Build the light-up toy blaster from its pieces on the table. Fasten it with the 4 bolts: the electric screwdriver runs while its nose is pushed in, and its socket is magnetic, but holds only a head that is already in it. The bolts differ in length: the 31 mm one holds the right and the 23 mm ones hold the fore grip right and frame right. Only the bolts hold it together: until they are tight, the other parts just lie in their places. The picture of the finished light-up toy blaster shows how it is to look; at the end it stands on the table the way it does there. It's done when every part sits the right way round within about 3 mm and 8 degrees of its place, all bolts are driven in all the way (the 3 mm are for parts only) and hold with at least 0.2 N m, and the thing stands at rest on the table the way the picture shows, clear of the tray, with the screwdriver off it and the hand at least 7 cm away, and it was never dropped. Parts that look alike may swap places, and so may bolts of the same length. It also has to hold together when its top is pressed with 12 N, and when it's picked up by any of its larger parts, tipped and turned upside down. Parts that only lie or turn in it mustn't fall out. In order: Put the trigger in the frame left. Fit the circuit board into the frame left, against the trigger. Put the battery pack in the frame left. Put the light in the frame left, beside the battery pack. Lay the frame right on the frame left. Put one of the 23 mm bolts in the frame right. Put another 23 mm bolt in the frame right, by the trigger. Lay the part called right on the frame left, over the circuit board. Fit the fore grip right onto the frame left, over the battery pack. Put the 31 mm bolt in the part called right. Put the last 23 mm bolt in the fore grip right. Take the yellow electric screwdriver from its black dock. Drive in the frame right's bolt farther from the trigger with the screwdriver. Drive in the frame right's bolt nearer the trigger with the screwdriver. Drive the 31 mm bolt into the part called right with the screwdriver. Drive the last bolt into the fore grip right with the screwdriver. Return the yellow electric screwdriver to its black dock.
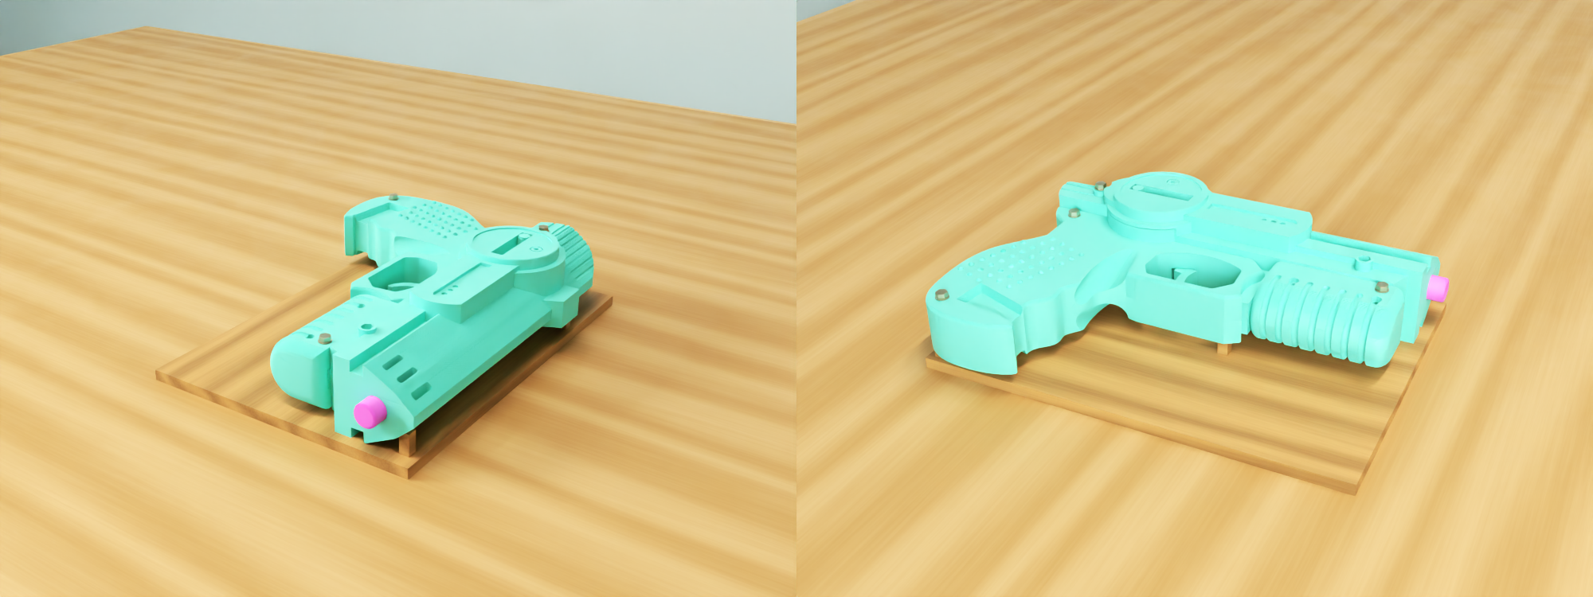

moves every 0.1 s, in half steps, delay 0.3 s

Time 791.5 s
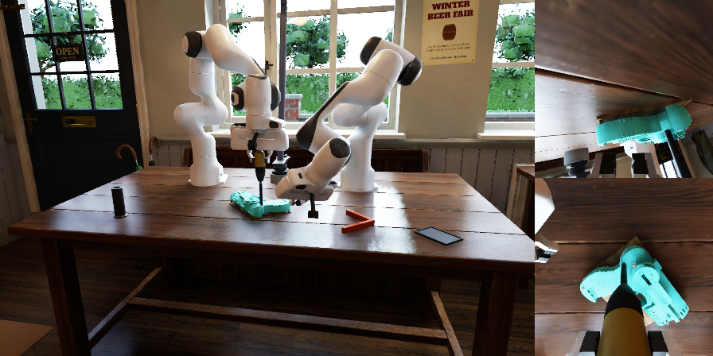C515 R492569567500600500402500522036e440462658 L521603552458575551412479458012e607486587

hold
hold
hold
hold
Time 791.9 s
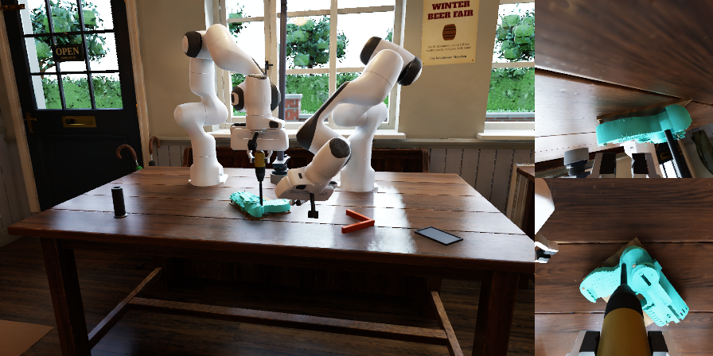C515 R492569567500600500402500522036e440462658 L521603552458575551412479458012e607486587

hold
hold
hold
hold
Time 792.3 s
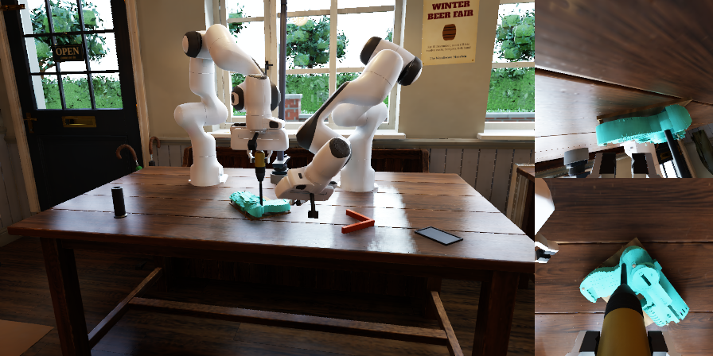C515 R492569567500600500402500522036e440462658 L521603552458575551412479458012e607486587

hold
hold
hold
hold
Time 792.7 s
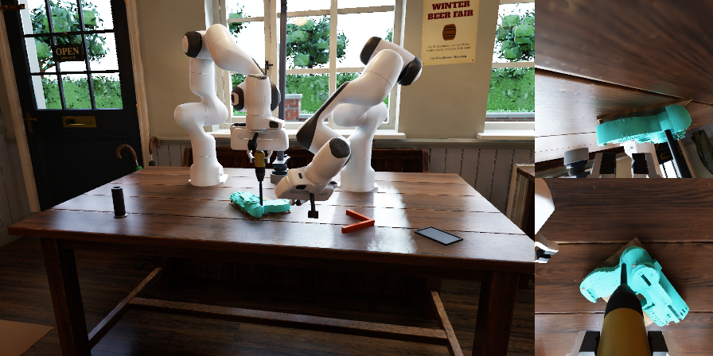C515 R492569567500600500402500522036e440462658 L521603552458575551412479458012e607486587

hold
hold
hold
hold
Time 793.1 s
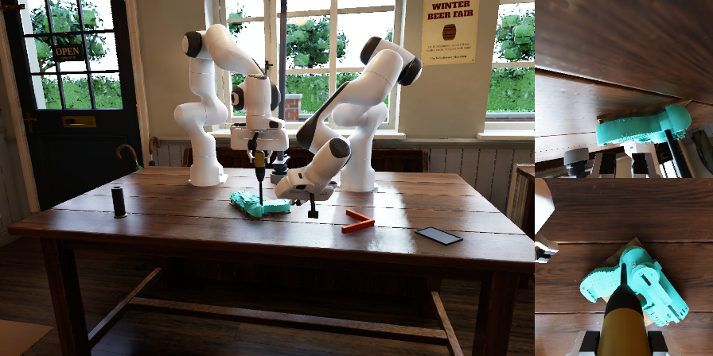C515 R492569567500600500402500522036e440462658 L521603552458575551412479458012e607486587

hold
hold
hold
hold
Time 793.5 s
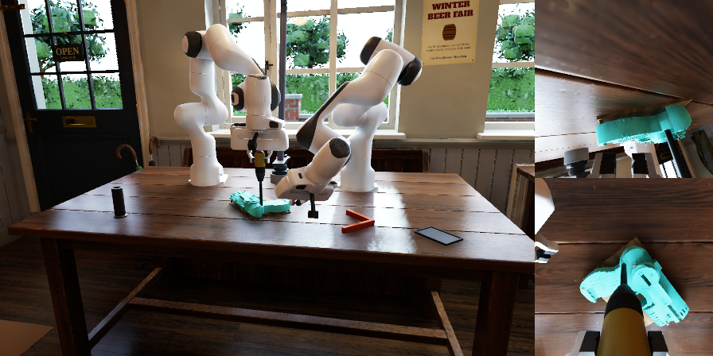C515 R492569567500600500402500522036e440462658 L521603552458575551412479458012e607486587

hold
hold
hold
R500514500
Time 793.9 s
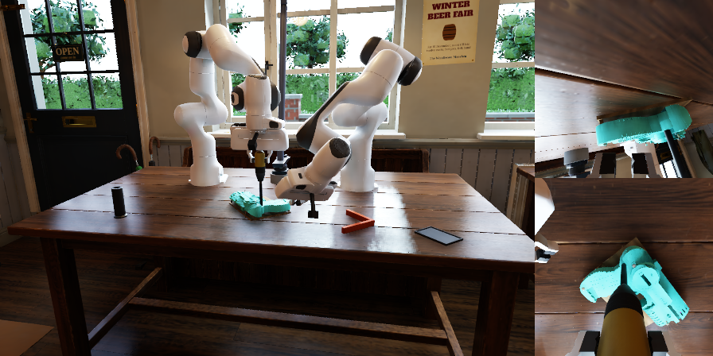C515 R492569567500600500402500522036e440462658 L521603552458575551412479458012e607486587

hold
R500512503
hold
hold
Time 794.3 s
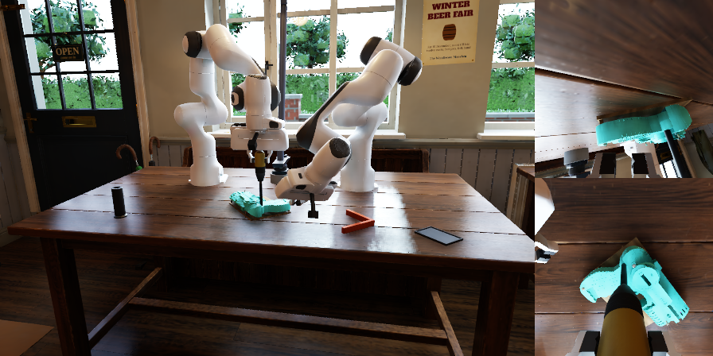C515 R492569567500600501402500522036e440462658 L521603552458575551412479458012e607486587

hold
hold
hold
hold
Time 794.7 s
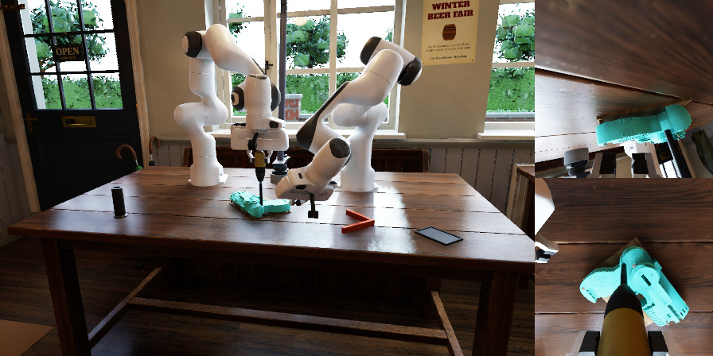C515 R492569567500600500402500522036e440462658 L521603552458575551412479458012e607486587

hold
hold
hold
hold
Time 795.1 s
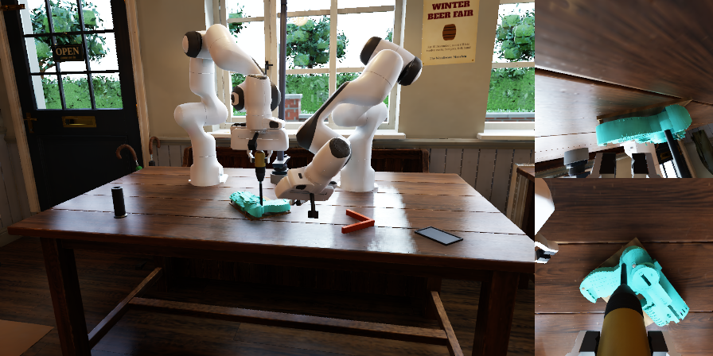C515 R492569567500600500402500522036e440462658 L521603552458575551412479458012e607486587

hold
hold
hold
hold
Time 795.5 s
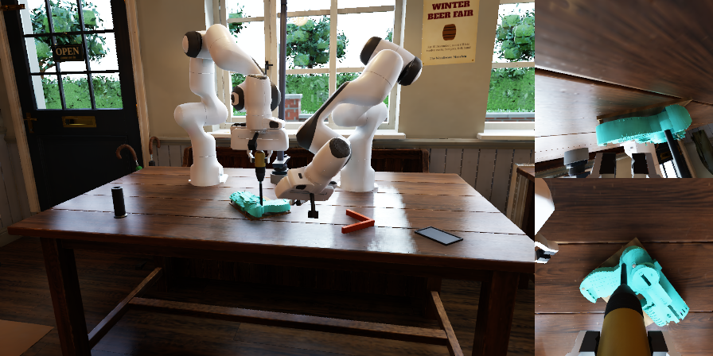C515 R492569567500600500402500522036e440462658 L521603552458575551412479458012e607486587

hold
hold
hold
hold
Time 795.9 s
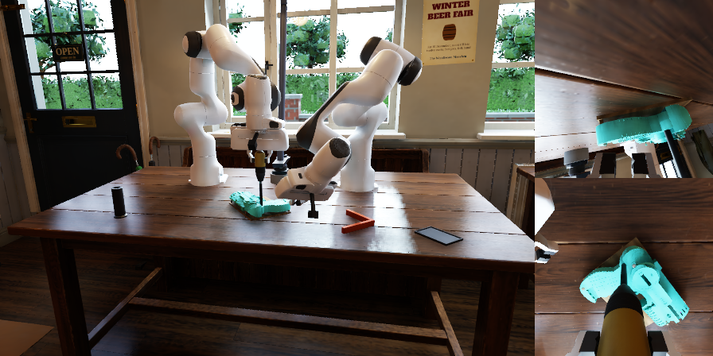C515 R492569567500600500402500522036e440462658 L521603552458575551412479458012e607486587

hold
hold
hold
hold
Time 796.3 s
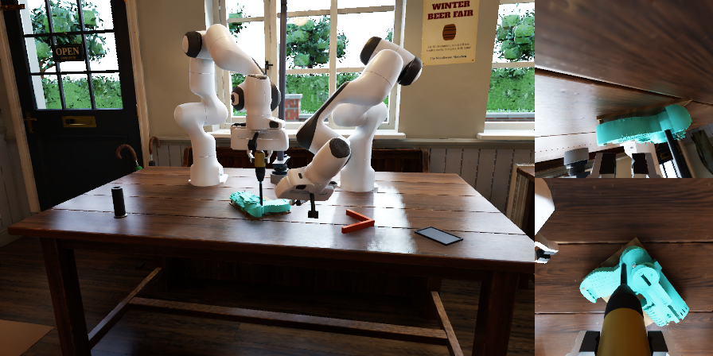C515 R492569567500600500402500522036e440462658 L521603552458575551412479458012e607486587

hold
hold
hold
hold
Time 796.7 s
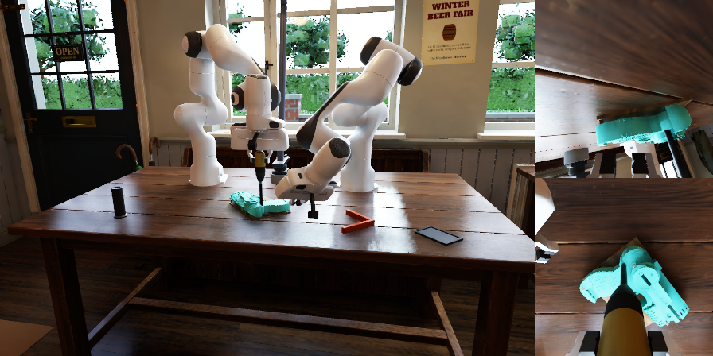C515 R492569567500600500402500522036e440462658 L521603552458575551412479458012e607486587

hold
hold
hold
hold
